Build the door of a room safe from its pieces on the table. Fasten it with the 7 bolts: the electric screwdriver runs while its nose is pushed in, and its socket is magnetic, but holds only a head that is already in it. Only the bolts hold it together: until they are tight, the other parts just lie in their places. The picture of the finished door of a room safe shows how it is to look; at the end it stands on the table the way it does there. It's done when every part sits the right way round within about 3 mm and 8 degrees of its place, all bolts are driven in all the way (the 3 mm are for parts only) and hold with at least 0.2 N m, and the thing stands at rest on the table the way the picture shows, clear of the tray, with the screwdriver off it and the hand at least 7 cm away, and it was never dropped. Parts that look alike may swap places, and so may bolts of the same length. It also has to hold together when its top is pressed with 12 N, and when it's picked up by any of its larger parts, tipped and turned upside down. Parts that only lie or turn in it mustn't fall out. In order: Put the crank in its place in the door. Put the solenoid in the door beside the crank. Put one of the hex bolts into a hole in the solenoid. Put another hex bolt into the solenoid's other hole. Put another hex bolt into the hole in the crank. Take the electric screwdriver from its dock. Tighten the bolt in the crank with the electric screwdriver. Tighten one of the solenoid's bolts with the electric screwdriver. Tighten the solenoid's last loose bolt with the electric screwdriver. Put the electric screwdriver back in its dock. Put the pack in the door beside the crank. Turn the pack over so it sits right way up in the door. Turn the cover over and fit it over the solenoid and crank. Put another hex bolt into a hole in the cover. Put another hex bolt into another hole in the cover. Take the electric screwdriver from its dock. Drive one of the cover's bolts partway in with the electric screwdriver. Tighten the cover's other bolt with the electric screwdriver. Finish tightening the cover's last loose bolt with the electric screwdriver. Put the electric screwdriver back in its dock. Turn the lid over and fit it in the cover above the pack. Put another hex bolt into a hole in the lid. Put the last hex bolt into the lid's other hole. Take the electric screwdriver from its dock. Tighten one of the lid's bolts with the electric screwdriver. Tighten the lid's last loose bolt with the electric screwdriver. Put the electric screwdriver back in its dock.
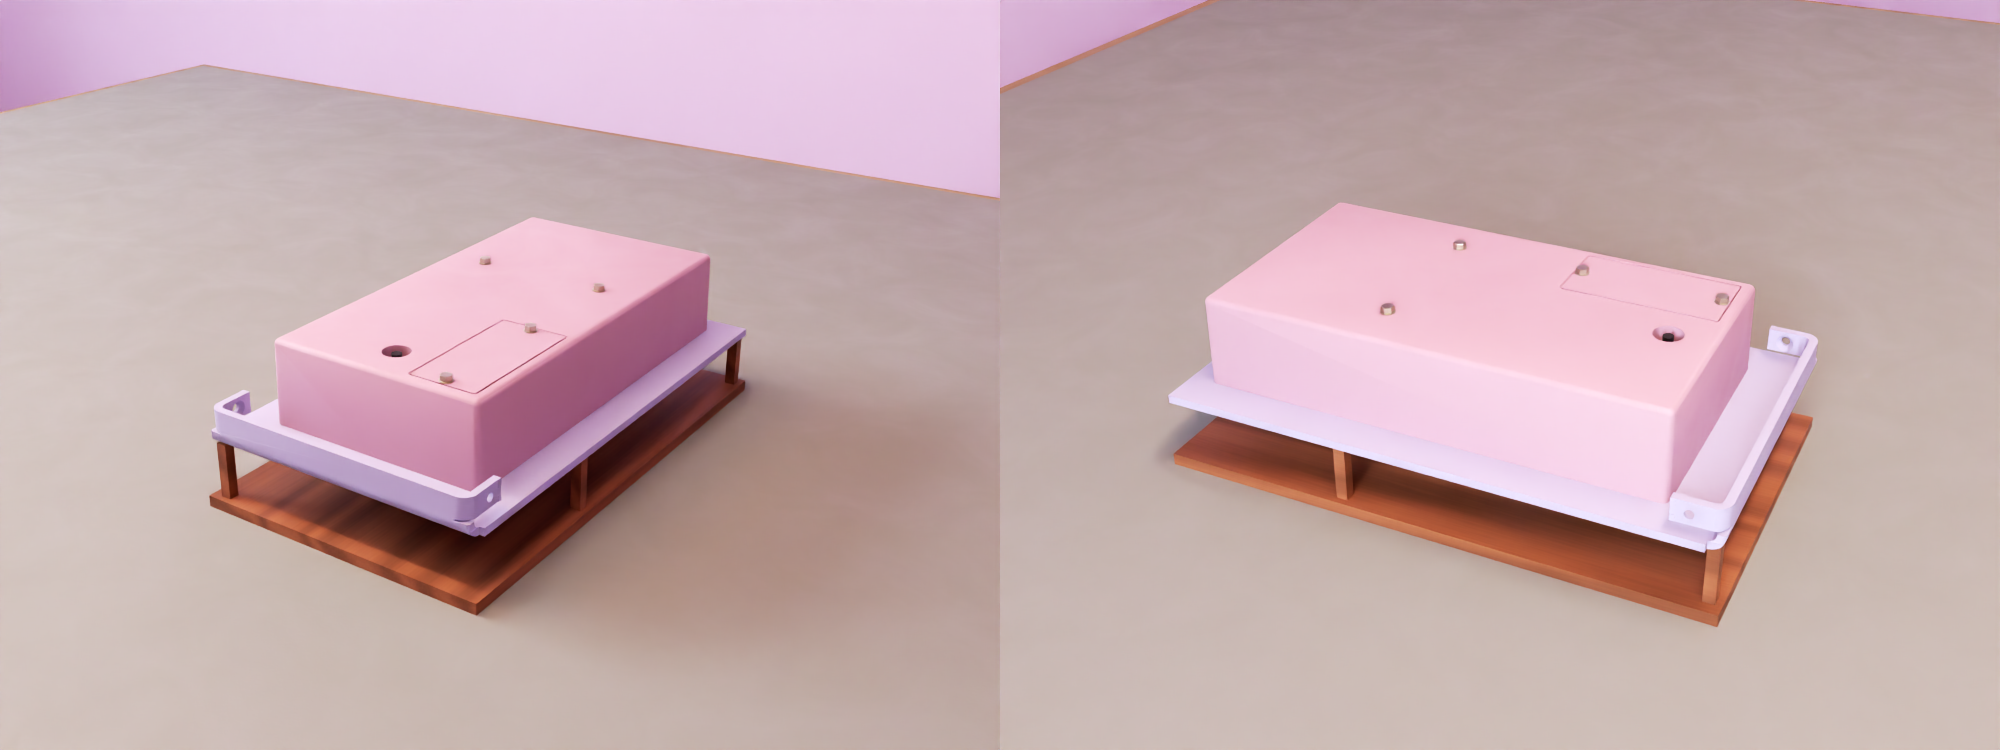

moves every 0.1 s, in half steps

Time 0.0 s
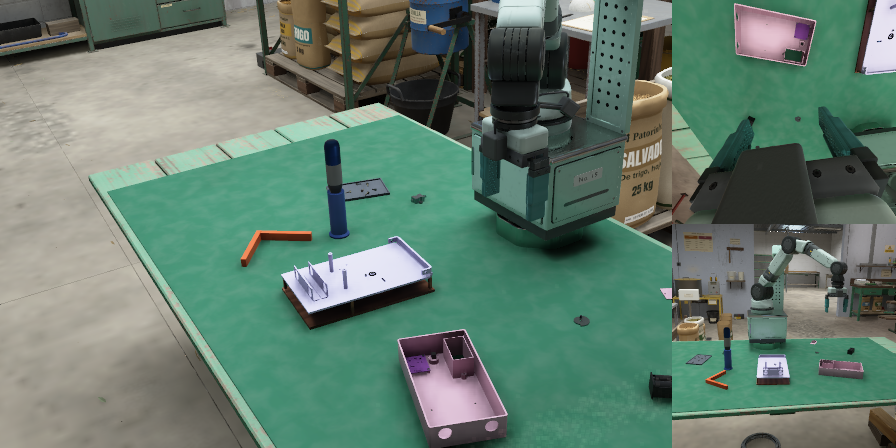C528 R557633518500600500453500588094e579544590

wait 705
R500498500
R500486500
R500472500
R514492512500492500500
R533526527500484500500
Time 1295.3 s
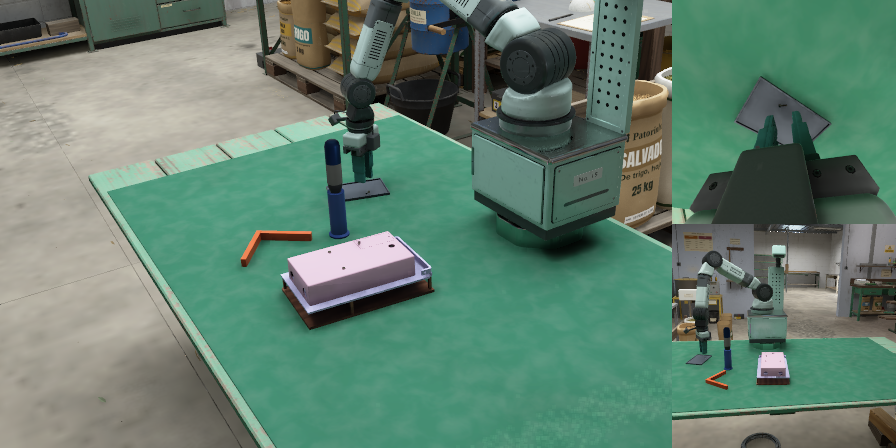C528 R502700699500600500445500416024e539569701

R500468498500502500500
R500468500500512500500
R503478504500522500500
R503490504500532500500
R504500501500540500500
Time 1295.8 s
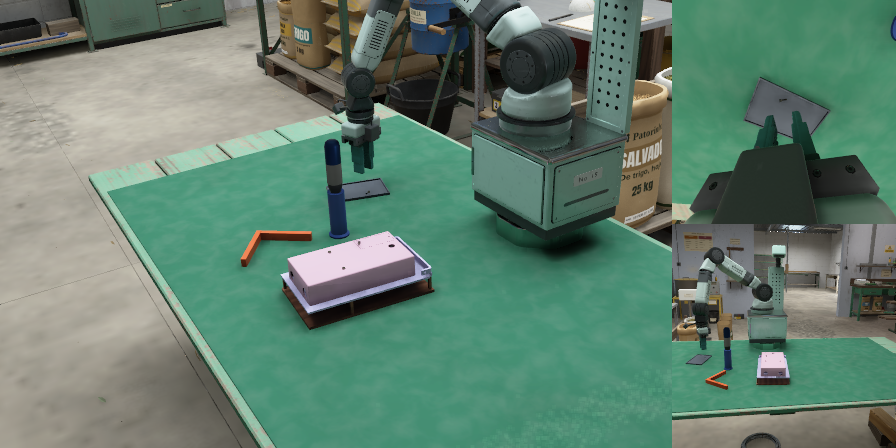C528 R502694699500600500430500428024e542564700

R504504501500548500500
R505506503500552500500
R507508503500556500500
R506510501500560500500
R506510501500564500500
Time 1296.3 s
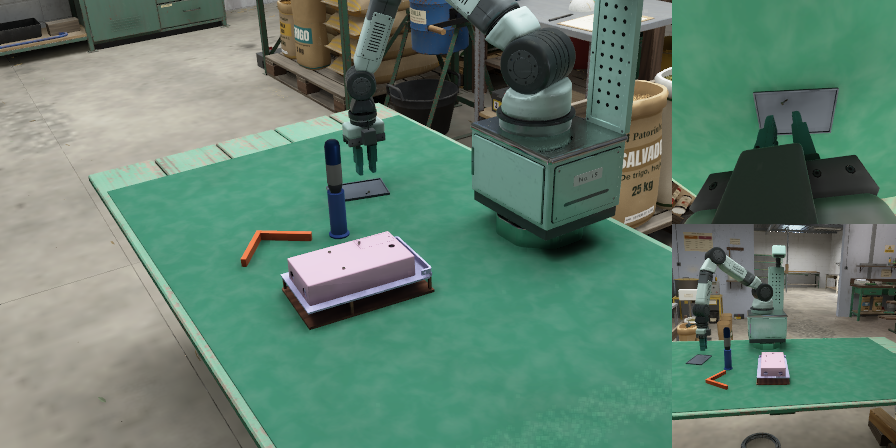C528 R504696700500600500404500473024e539563696

R504510501500564500500
R505510503500562500500
R507508503500562500500
R506508501500560498500
R504508501500556500500
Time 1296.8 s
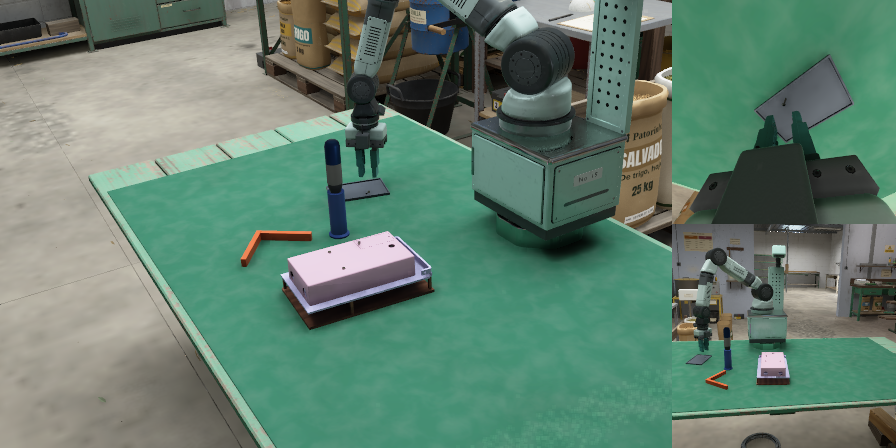C528 R505698700500600500405500531024e535564692

R504508501500548500500
R506506501500542500500
R504506501500536500500
R502504502500528500500
R500502502500522500500
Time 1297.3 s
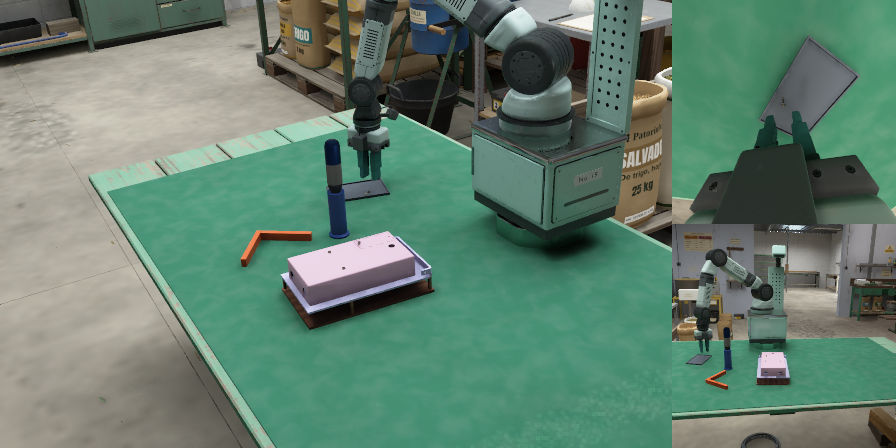C528 R506700701500600500421500561024e533565690

R500502502500518500500
R502502500500514500500
R502502500500510500500
hold
hold
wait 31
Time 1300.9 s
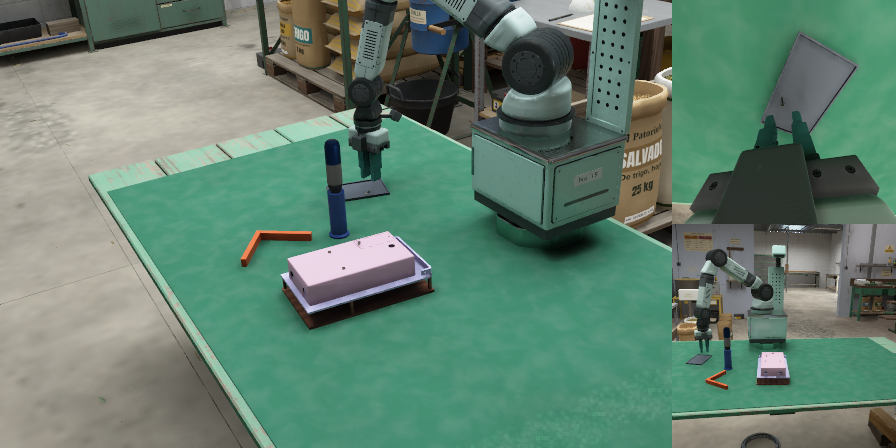C528 R507700701500600500427500569024e532565689

R500504500500502500487
R500516498500504500500
R500526498500506500500
R500534498500506500500
R500534500500506500500
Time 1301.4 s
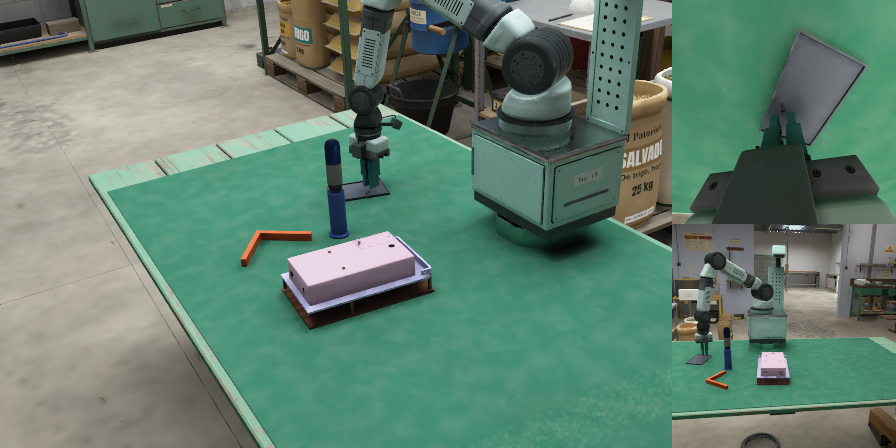C528 R506706700500600500430500572011e530569690

R500528500
R498518500
R500508500
hold
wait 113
R500502502
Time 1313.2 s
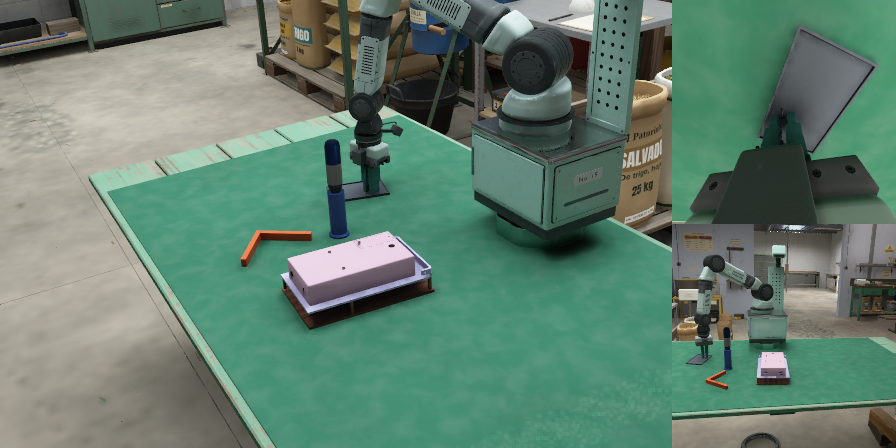C528 R506709701500600500431500572011e528572691

hold
R500504502
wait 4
R500504500500500500489
hold
R500502500
hold
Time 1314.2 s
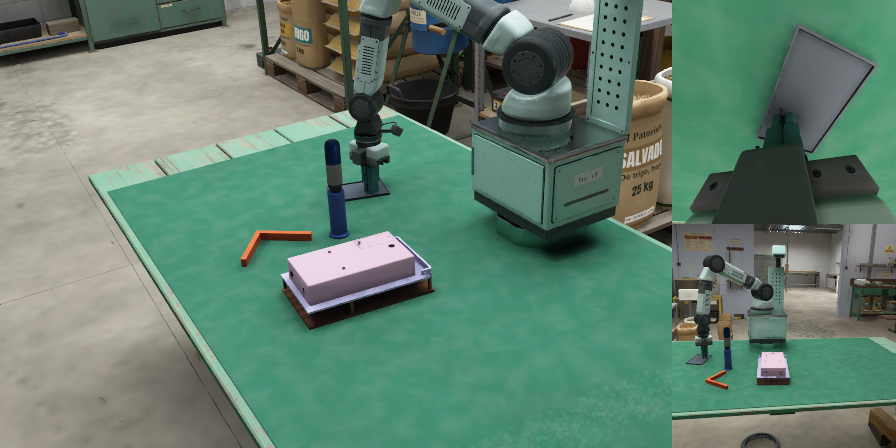C528 R506710701500600500431500572006e528573691

hold
hold
R500504500
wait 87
R500492500
R500474500
R500448500
R500424500
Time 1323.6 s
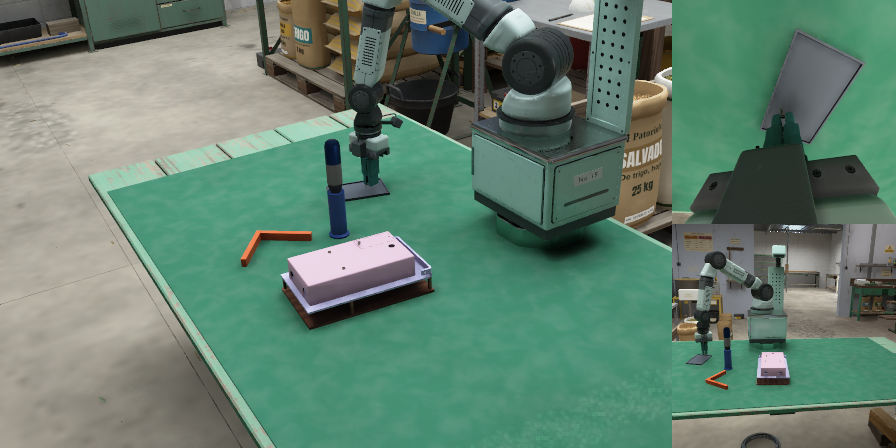C528 R506702701500600500431500572006e530568690

R500408502
R500400502
R500394502
R502394500
R502396498
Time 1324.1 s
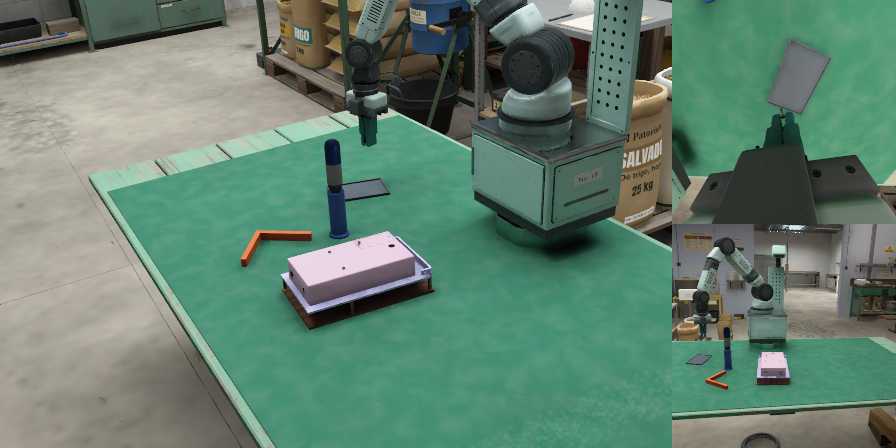C528 R507674701500600500431500572006e545548683

R502394500
R499394494502504498500e561448465
R498394486503508495500
R499402472506520491500
R498418454510532486500
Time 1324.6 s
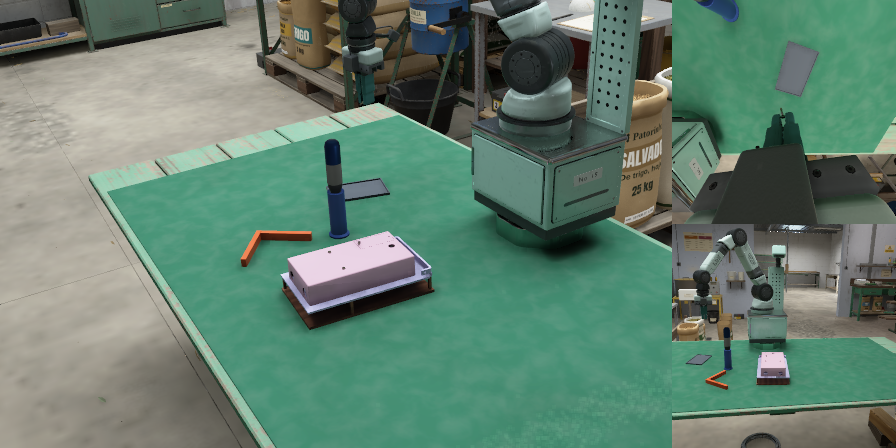C528 R507647696504600503439500579006e560535672

R497432438513542479500
R495440428512548476500
R496444419512554474500
R495444416509556470500
R499448413506556466500
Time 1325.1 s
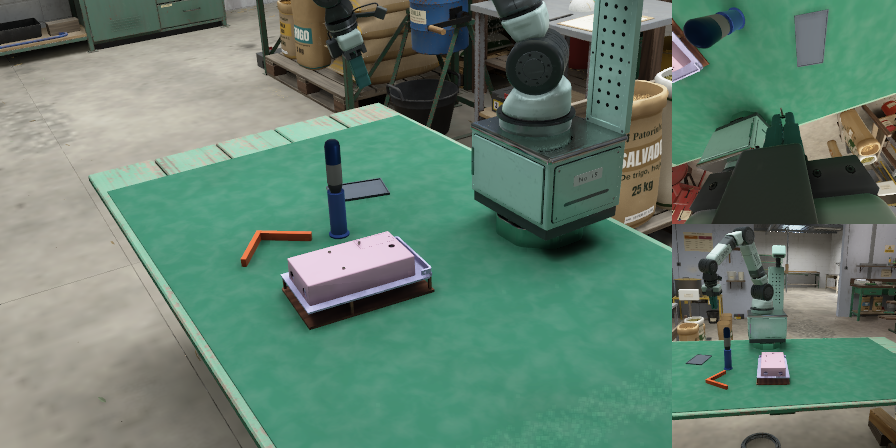C528 R506630676530595505482500598006e558533659

R502452410502558465500
R505466412498556464500
R505482412495556462500
R501494413491556461500
R496496411487556462500
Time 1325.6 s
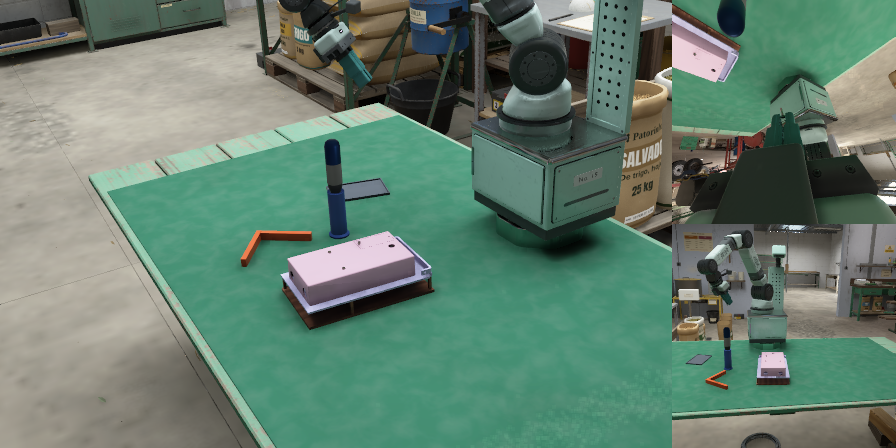C528 R507623652557579479534500594006e546538655

R494496410481556463500
R494496412480554467500
R501504413476556470500
R507518413475558472500
R513534412471560477500
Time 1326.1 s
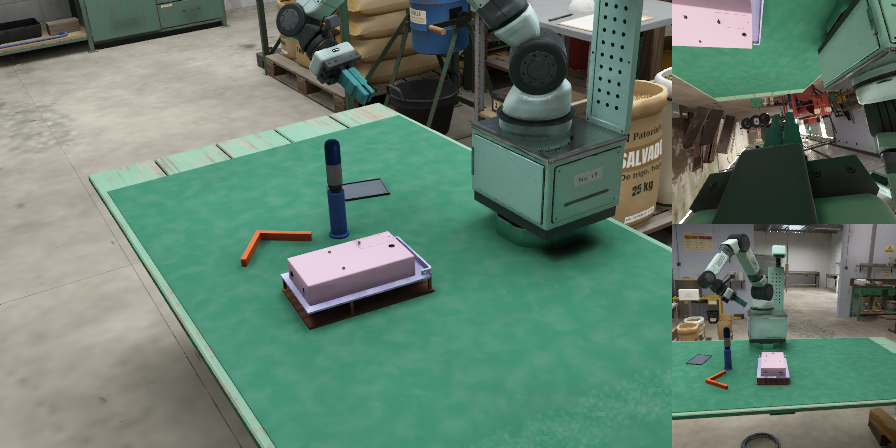C528 R507625628556553436575500566006e539544657

R517548416472560481500
R518554418473560485500e494510525
R515552422474556488500
R512554433474552492500
R511562439477550494500
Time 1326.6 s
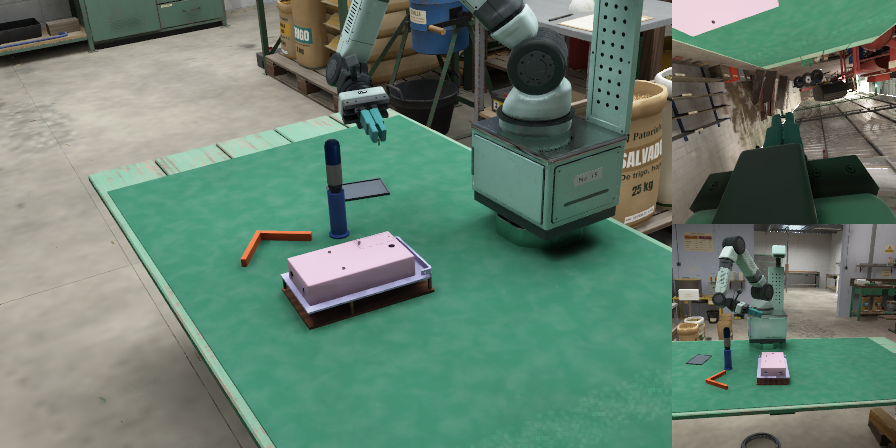C528 R511638608521527406598500521006e536548662

R508574454481540497500
R507592470488526500500
R503602485494514501500
R503608493
R502602498
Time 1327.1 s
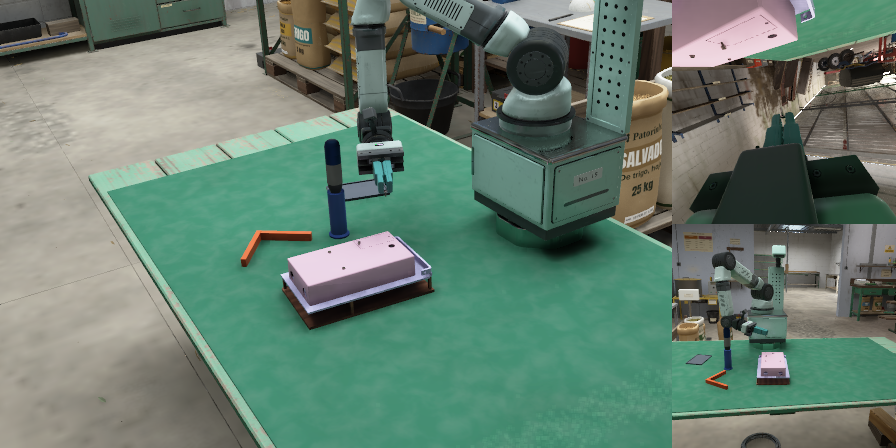C528 R513664601504519402600500505006e519569669

R500588500
R500574502
R502560500
R502544500
R500534502
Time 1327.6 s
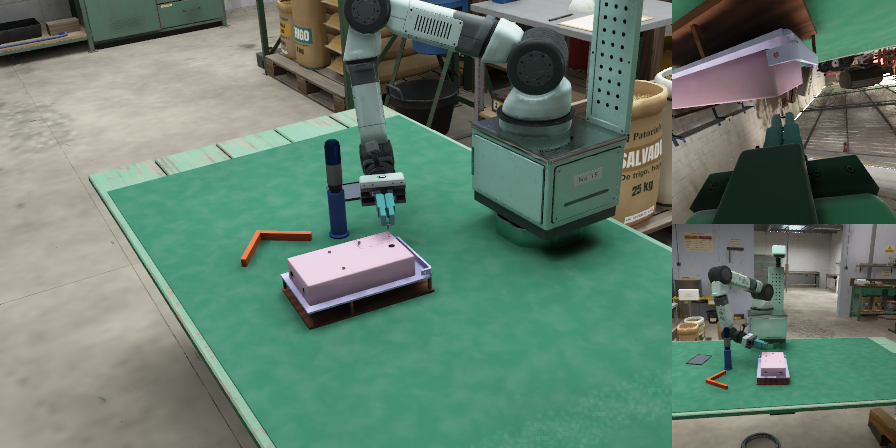C528 R513680601504519402600500504006e512587671

R498522502
hold
hold
hold
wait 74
R502504500500500498500
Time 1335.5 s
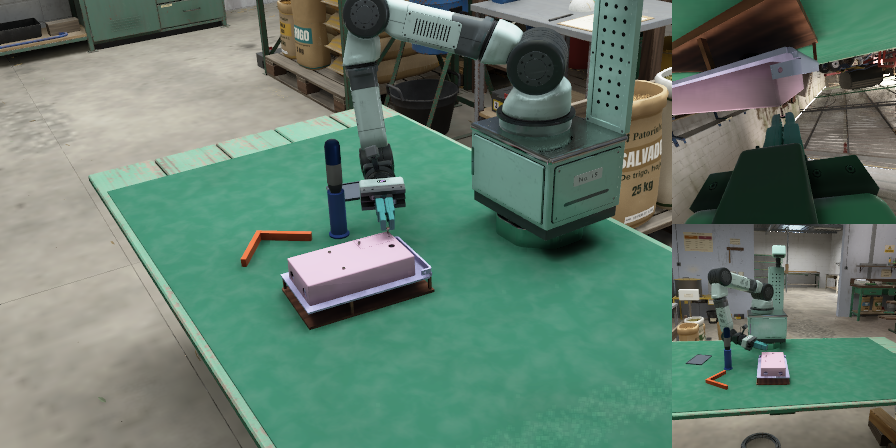C528 R512682602504519402600500504006e511590671

R502506500501500496500
R502508502501500496500
R500506502
R500504500500500498500
hold
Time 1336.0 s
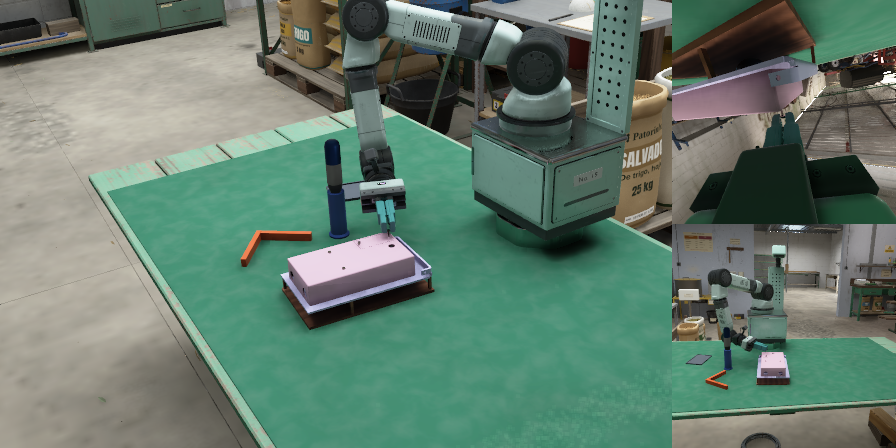C528 R513684602505520402600497504006e510591671

hold
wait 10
R500500502498500502500
R500500502496500503500
hold
hold
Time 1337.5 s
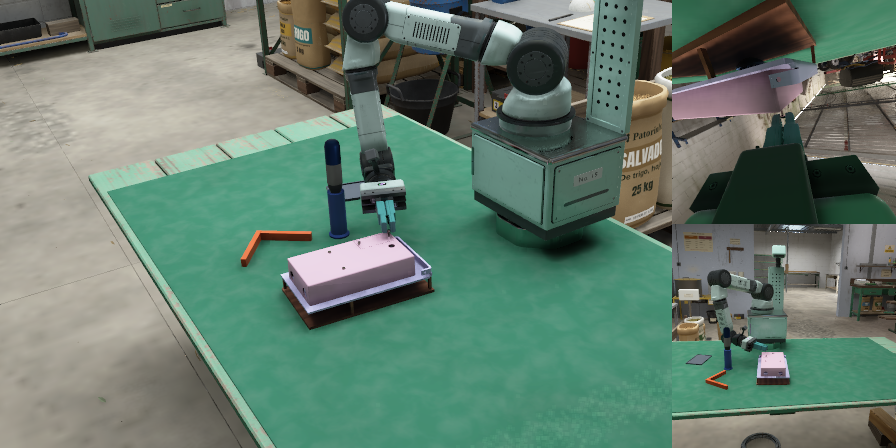C528 R513684602505518402600499504006e510592672

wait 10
R500502500
hold
R500502500
R500502500
R500502500
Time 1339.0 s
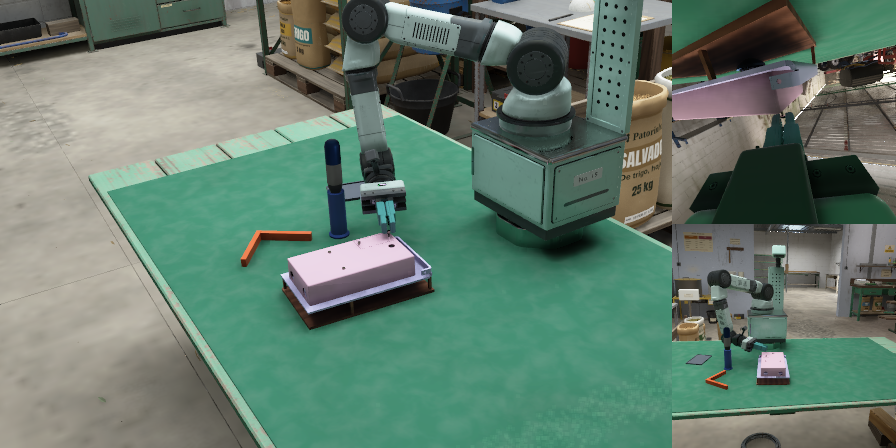C528 R513684602505518402600499504006e510593672

R500502500
R500502500
R500504500
hold
R500502500
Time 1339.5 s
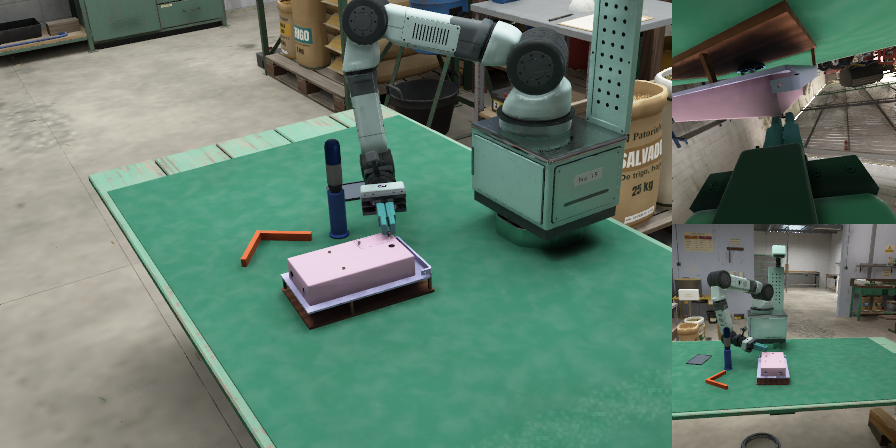C528 R513685602505518402600499504006e510593672

R500502500
hold
R500502500
R500502500
R500502500
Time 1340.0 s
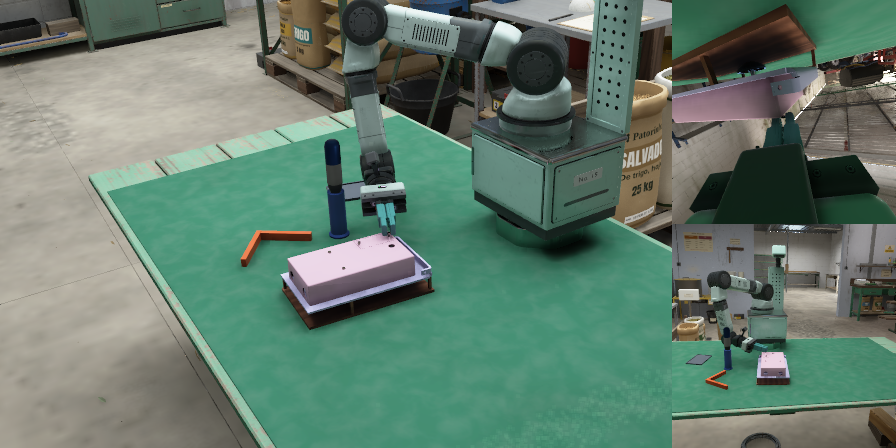C528 R513685602505518402600499504006e510594672

R500502500
R500504500
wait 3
R500504500
hold
R500502500
hold
hold
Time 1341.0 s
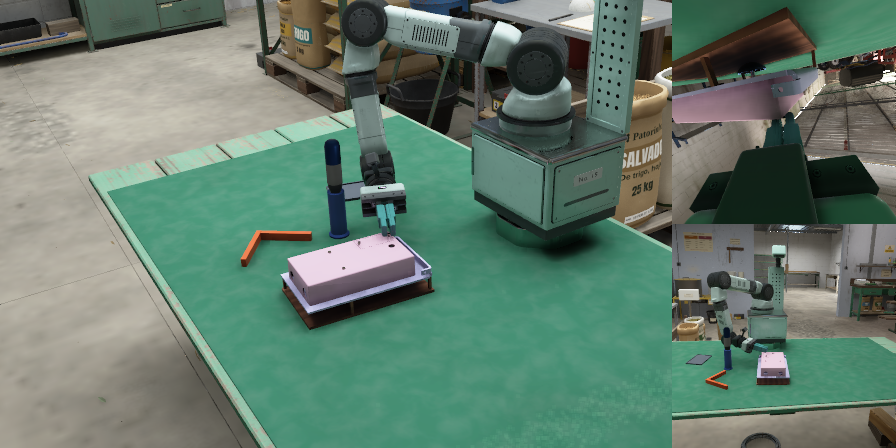C528 R513686602505518402600499505006e510595672

hold
hold
Re510506531
hold
hold
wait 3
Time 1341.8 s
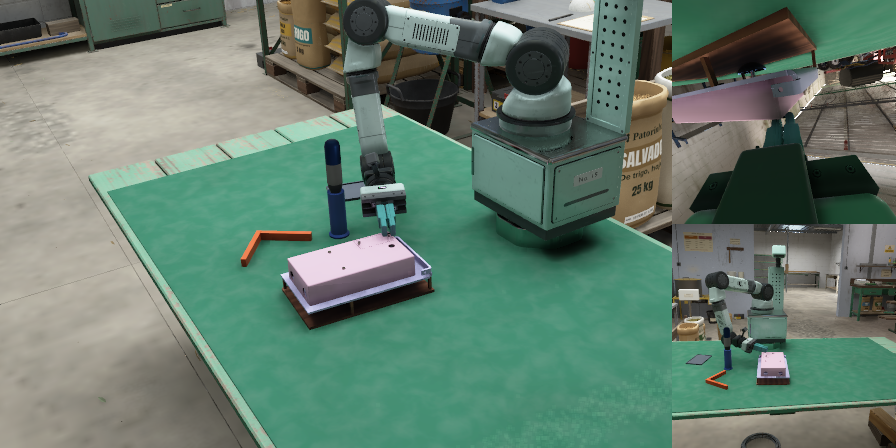C528 R513686602505518402600499504006e511595676

R500502500502500500514
R500502500502500500508
hold
R500500500
hold
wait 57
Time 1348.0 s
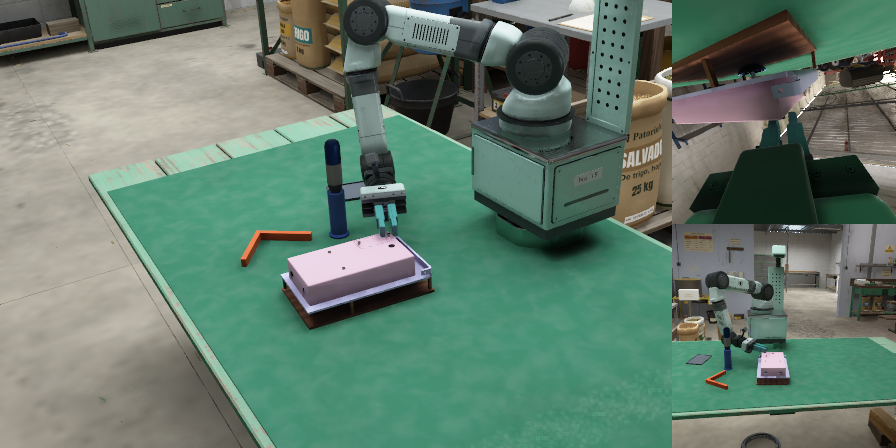C528 R513686602505518402600498504014e511595675

R500486502
R500468502
R498448502
R499432504500500500540
R501414506500500500540
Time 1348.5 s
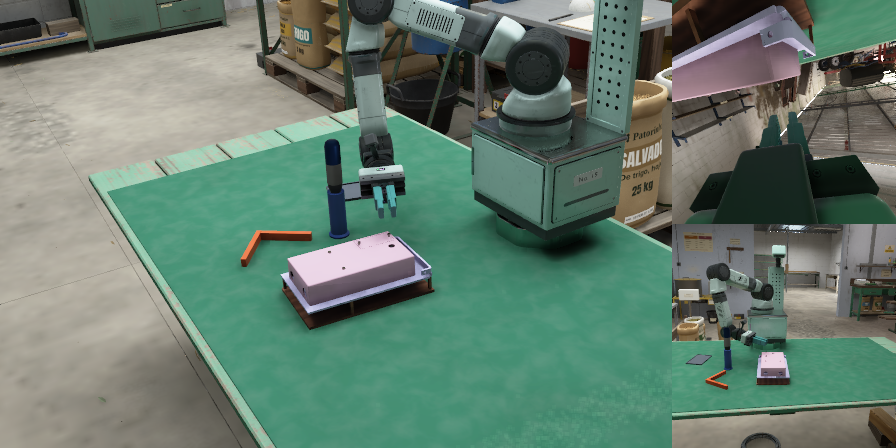C528 R513673603504519402600498504015e514584675

R501404506500500500540
R496400511508498501540
R489402520516496499535
R479420530528494499500
R471442542541490501500
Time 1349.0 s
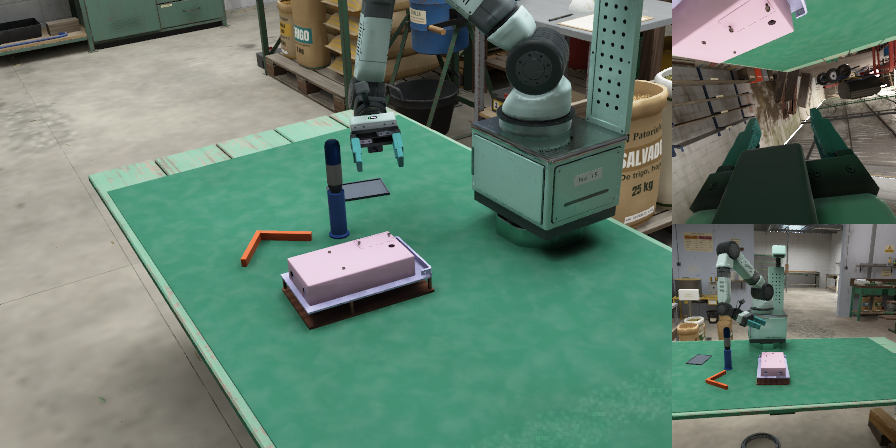C528 R510649608508535406600497507072e530555668

R466462551549488503500
R462474558554490505500
R461488564558488508500
R460502570563486509500
R460508570561486511500
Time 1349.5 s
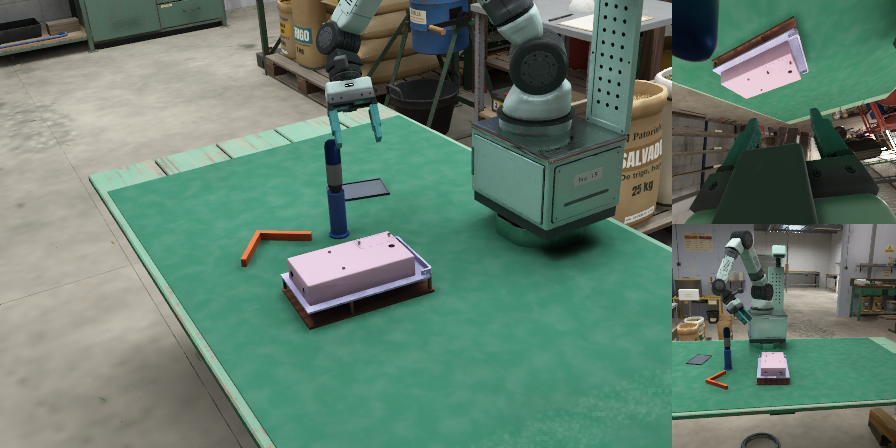C528 R500645625513577438599497517072e545539655

R459506568561486513500
R463504564555488514500
R462500562553488515500
R462500560549488514500
R463506557547488514500
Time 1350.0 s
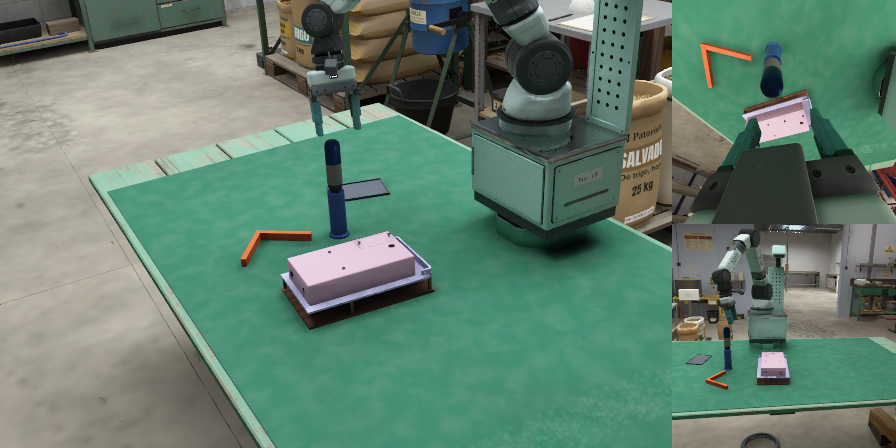C528 R489645642506598483596499527072e549536645

R470536548539490513500
R479570532526492510500
R491586516513496506500
R499580504
R502568500
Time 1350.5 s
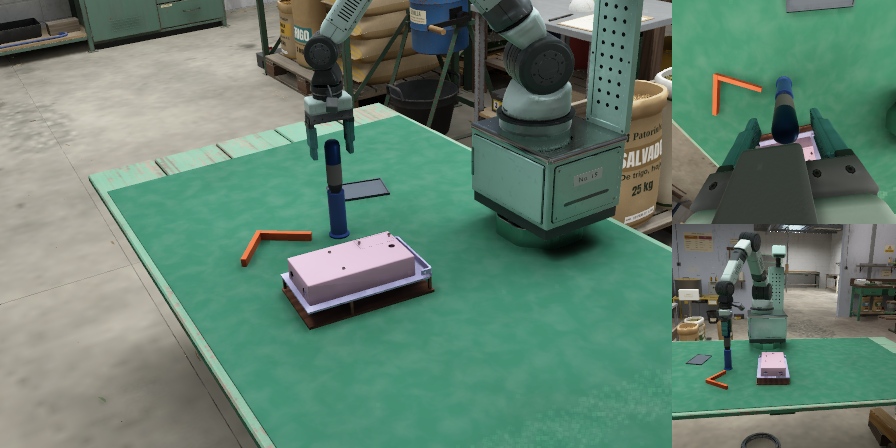C528 R485662648500600499595501531072e540542640

R502556500
R502542502
R502530502
R500516500
R500506500502500500460
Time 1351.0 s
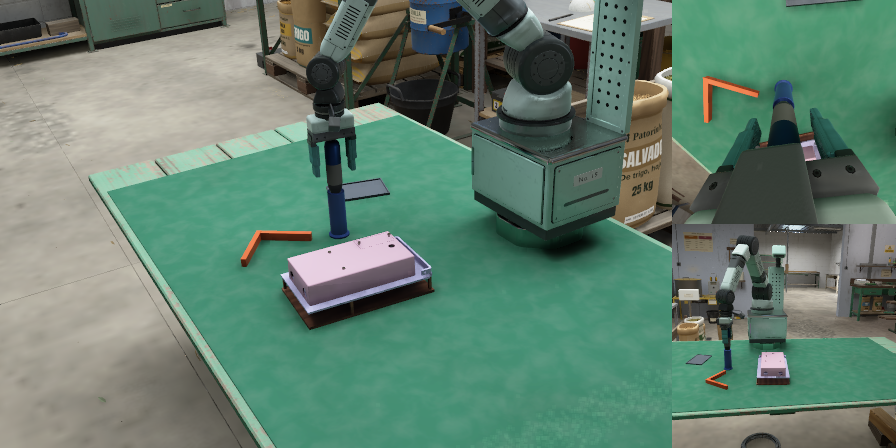C528 R486671648500600500595501531072e534547640

R500500500502500500460
R500500500500500500460
R500500500500500500460
R500500500500500500460
R502500500500500500490
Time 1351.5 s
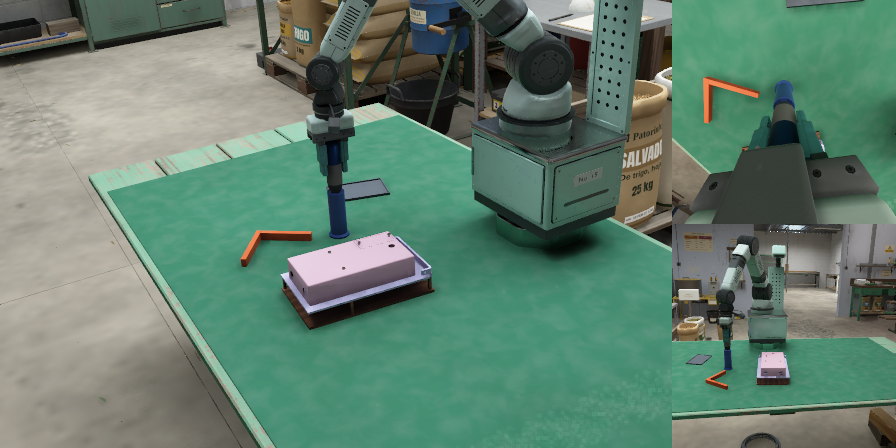C528 R486671648499600500595501531035e534547640

R502500500500500500490
R502500500500500498490
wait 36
R502498500
R502486500
R502466500
R500438500
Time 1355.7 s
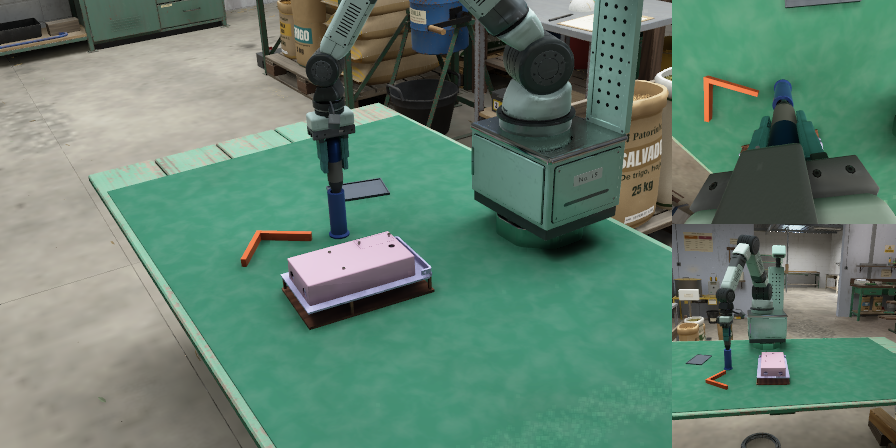C528 R486668648500600500595500531035e536545640

R500422500
R500406500
R498394502
R498394498500496500500
R499400492500494500500
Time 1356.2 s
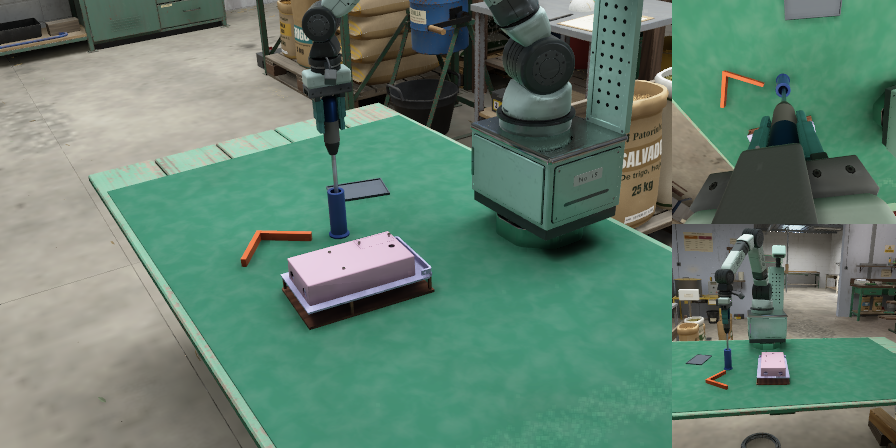C528 R486643648500600500595500532035e550535640

R502430475500482500500
R504468455500466500500
R507494438500452500500
R510506429500446500500
R509510423500442502500
